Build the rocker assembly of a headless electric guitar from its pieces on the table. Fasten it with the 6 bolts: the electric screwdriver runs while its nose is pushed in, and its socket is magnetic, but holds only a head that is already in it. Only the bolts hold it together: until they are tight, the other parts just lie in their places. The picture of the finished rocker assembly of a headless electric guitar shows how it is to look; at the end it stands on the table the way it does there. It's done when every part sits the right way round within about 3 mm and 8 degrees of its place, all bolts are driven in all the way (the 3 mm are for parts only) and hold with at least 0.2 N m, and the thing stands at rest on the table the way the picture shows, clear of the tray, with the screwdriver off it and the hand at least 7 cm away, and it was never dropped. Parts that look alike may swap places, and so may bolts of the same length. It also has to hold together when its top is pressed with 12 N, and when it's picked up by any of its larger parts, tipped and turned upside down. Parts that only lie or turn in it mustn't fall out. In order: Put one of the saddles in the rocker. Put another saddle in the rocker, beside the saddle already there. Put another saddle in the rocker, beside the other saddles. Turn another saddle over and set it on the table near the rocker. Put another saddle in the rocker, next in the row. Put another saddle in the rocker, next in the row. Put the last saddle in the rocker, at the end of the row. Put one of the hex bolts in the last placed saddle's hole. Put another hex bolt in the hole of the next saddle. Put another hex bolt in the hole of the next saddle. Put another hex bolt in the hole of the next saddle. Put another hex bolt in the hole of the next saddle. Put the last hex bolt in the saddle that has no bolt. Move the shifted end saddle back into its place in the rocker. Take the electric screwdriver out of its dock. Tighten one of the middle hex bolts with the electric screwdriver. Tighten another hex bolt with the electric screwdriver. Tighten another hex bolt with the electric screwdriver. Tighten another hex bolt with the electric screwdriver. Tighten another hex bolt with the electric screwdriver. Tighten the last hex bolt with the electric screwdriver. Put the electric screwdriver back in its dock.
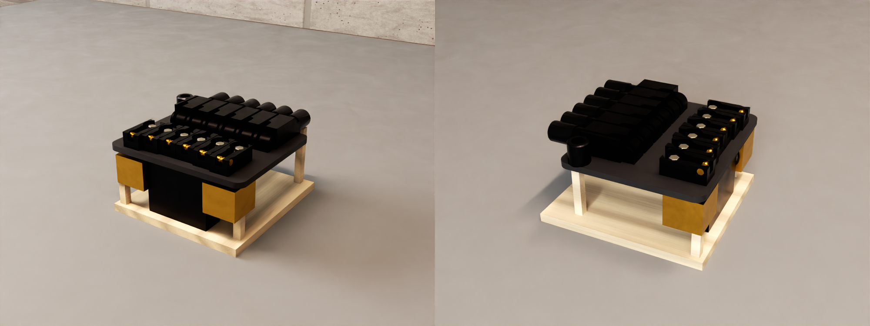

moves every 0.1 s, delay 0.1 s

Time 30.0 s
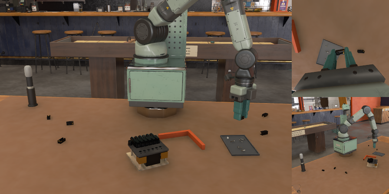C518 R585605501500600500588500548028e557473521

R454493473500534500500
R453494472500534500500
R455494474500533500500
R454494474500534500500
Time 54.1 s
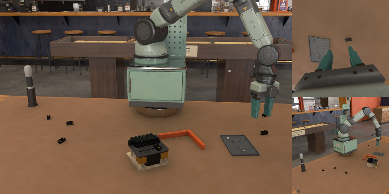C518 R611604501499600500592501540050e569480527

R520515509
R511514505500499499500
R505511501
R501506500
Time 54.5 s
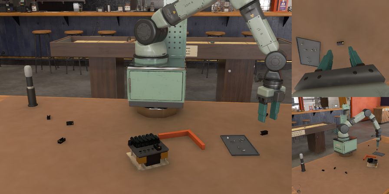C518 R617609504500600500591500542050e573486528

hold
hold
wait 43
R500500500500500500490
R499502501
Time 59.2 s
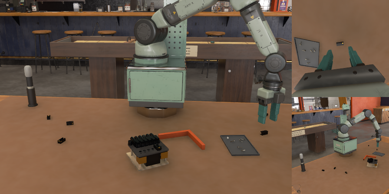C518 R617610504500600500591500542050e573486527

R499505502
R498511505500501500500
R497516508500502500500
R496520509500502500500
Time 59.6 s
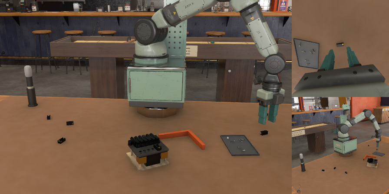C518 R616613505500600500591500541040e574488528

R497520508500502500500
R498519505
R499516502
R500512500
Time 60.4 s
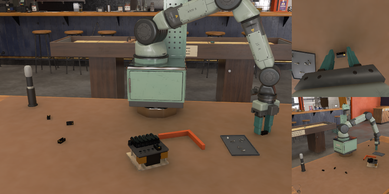C518 R615623508500600500592500539040e578494527

hold
hold
hold
hold
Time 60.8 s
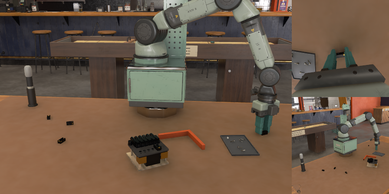C518 R615623508500600500592500539028e578494527

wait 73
R500497500
R499492500
R498485498501501500500
R496479496501502501500
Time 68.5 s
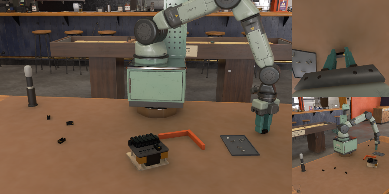C518 R615621508500600500592500539028e577493528

R489478489503504502500
R481480482506507502500
R474485475512513503500
R472487470517519504500e465506455
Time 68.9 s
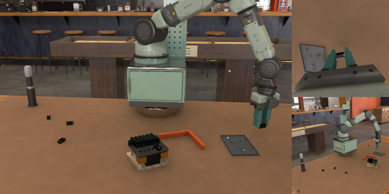C518 R608612501498600509596500529028e569487520

R472492469521523504500
R471495468522525503500
R472497470522524500500
R471497468523525498500
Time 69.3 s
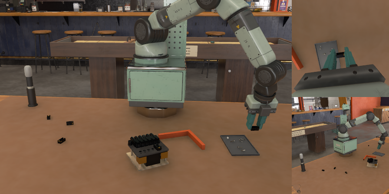C518 R596609488502592538600500496028e553495502

R471498469522524496500
R469499468522525495500
R470500469521524493500
R471501469520524491500
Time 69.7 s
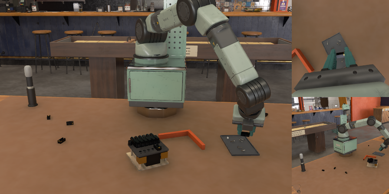C518 R586609477521578558594500466028e540504491

R469502469518524489500
R468504468517524488500
R468507469514520489500
R470512471511515491500
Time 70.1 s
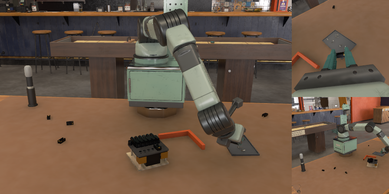C518 R571610462555555563576500435028e515523481

R478516479506510494500
R485521486504506497500
R493519493
R498517497
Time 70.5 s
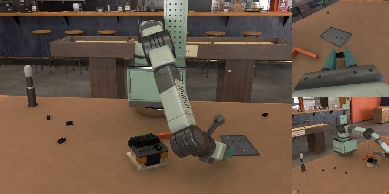C518 R565617456564547561569500427028e510535480

R501510499
R501506501
R500502500
R500501500500500500514
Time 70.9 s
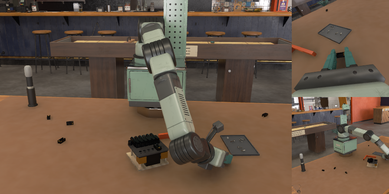C518 R565620456564547561569500428028e510541481

R500500500500500500511
hold
hold
R500500499499500500500
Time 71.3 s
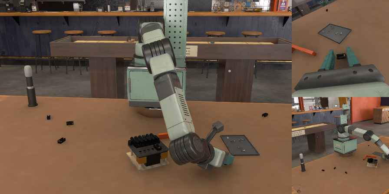C518 R564620456564547561569500428039e510541481

R500500499497500503500
R500499500494500507500
R500499500488500513500
R499500499482500519500
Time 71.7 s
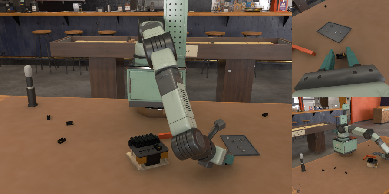C518 R565620456561554558569500428039e511537480

R499501498477500524500
R498502499476500526500
R498503498475500527500
R497504498475500527500
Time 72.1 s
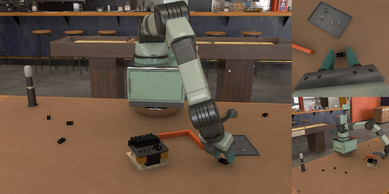C518 R564621455533589532569500427039e525506485

R497504497477500524500
R497504497480500521500
R499503497485500516500
R500502498490500511500
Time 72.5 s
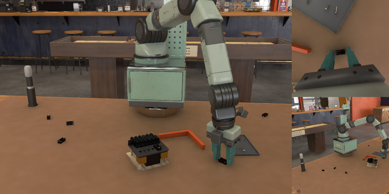C518 R563623454506600505569499427039e545497495

R499502499494500507500
hold
hold
hold
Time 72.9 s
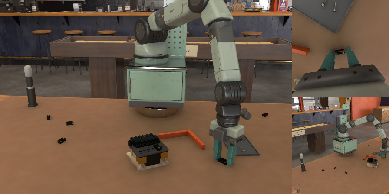C518 R563623454500600499569500428039e550497498

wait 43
R500500501
R501500502
R503501504500499500500
R503501504
R503500504
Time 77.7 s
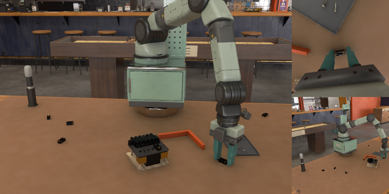C518 R564623455500600499569500428039e551497499

hold
hold
R500500500500500500479
hold
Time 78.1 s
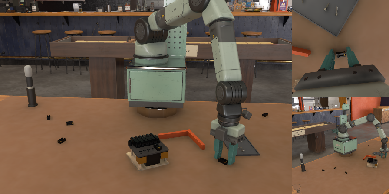C518 R564623456500600499569500428039e551497499

hold
hold
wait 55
R500499500
R500495500
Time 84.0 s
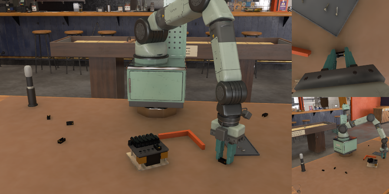C518 R564623456500600499569500428028e551497499

R499490500
R497484500
R493479500500501500500
R484477500501503500500
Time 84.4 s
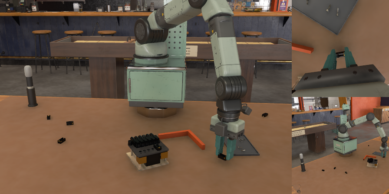C518 R563617456500600499569500428028e550492501

R473477500501505500500
R461478500500508500500
R455480501500511500500
R451482501500513500500
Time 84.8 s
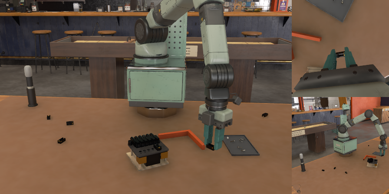C518 R551609456500600499563500422028e544485501

R449484500501513500500
R449486500500512500500
R451489501500512500500
R456493501500510501500
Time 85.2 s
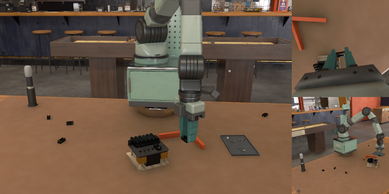C518 R528602456500600499546499411028e529476501

R463498500501507501500
R471504500
R479509500500502500500
R489511500
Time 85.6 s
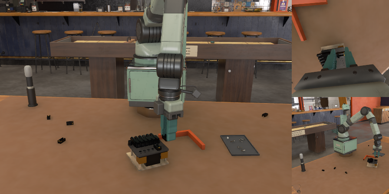C518 R516603456500600500540500408028e522476499

R496510500
hold
R501502500
hold
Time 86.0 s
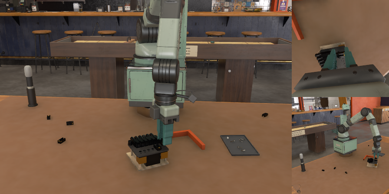C518 R514606456500600500540500408028e521478497

R500500500
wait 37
R500502500
R499504500
R498507500
R498509499
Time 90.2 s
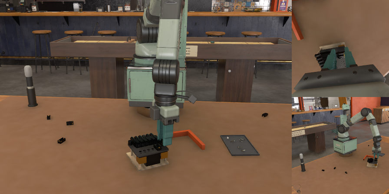C518 R514607456500600500540500408028e521479497

R499508499
R499506499
R499504500
R499503500
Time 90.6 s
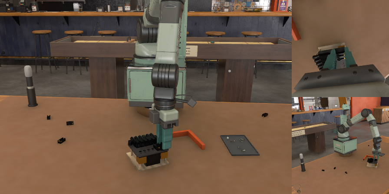C518 R514610455500600500540500408028e521480496

hold
hold
hold
hold
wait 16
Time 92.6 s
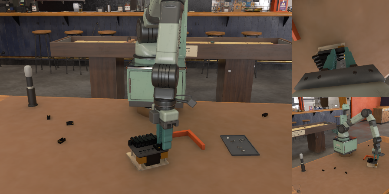C518 R514610455500600500540500408028e521480496

hold
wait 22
R499503501
hold
hold
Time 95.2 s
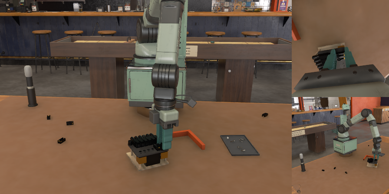C518 R514610455500600499540500408028e521480496

hold
hold
hold
hold
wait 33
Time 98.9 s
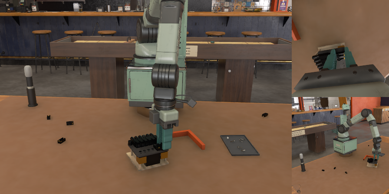C518 R514610455500600499540500408028e521480496

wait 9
R498503502
hold
hold
R498503502501501500500
hold
hold
hold
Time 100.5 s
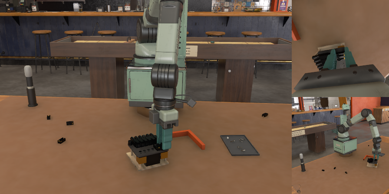C518 R514610455500600499539499408028e520480496

hold
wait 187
R499502502
R499500502
R499499502
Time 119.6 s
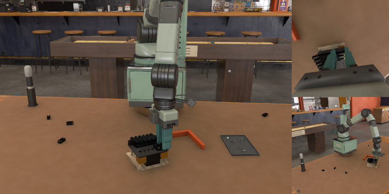C518 R514610455500600499539499408028e520480496

R499499501
hold
hold
R499501500
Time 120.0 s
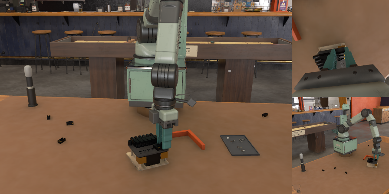C518 R514610456500600500539500408028e520480496

R499502500
hold
R499503501
hold
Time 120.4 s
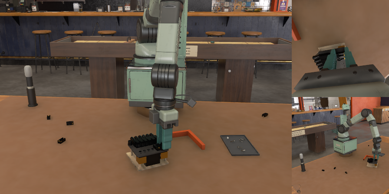C518 R514610455500600500539500408028e520480496

hold
hold
hold
hold
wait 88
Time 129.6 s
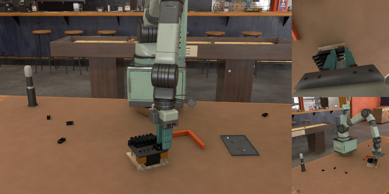C518 R514610455500600499539499408028e521480496

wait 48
R499502501
R499501501
hold
hold
hold
hold
hold
R499501502
hold
hold
hold
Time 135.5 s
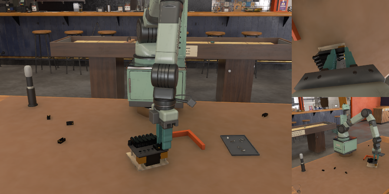C518 R514610456500600499539499408028e520480496

hold
hold
hold
hold
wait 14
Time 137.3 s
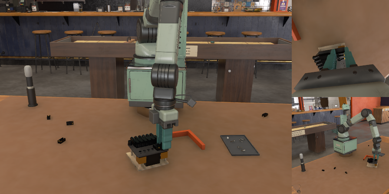C518 R514610456500600499539499408028e520480496

hold
hold
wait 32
R499501501
R500501500500500500515
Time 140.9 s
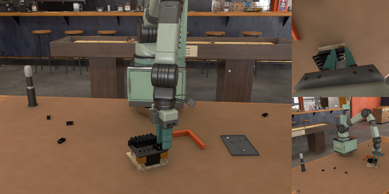C518 R514610456500600499539499408028e520480496

R500501500500500500505
hold
hold
hold
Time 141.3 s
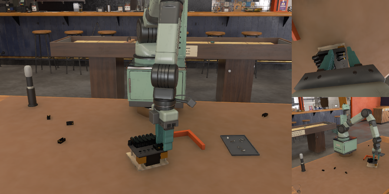C518 R514610456500600499539499408033e520480495

hold
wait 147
R500499500
R500495500
R500489501500500500517
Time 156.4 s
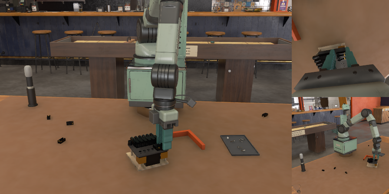C518 R514609456500600500539499408033e520480496

R498483502
R494479504500501500500
R486479511500503500500
R477482520501505500500
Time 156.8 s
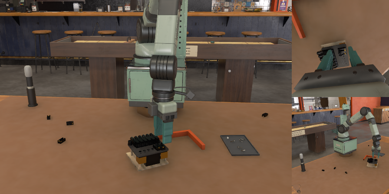C518 R512603457500600499538499408050e520475499

R466487527501509500500
R460493531500514500500
R456497534500519500500
R457499534500523500500
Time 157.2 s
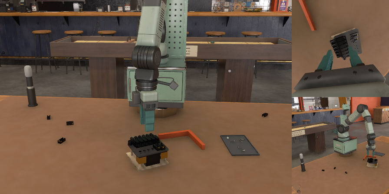C518 R496598470500600499520499402050e509467505

R456500535501526500500
R457501535501527500500
R456502535500528501500
R457502535500529501500
